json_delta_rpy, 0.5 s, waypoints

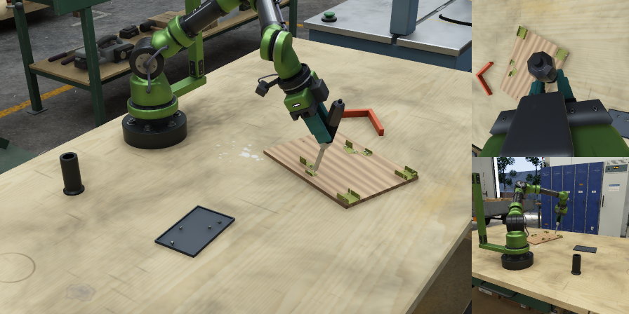R 513 -18 922, 35 33 -88, 31 -92 -22, 28. Camera 1064 -1059 1503, -53 70 -48, 80 59 -2

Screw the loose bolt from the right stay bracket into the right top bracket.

{"arm": {"position": {"x": 38.3, "y": 18.3, "z": 28.1}, "rotation": {"roll": -5.7, "pitch": -15.9, "yaw": 17.1}, "grip": 0.00}}
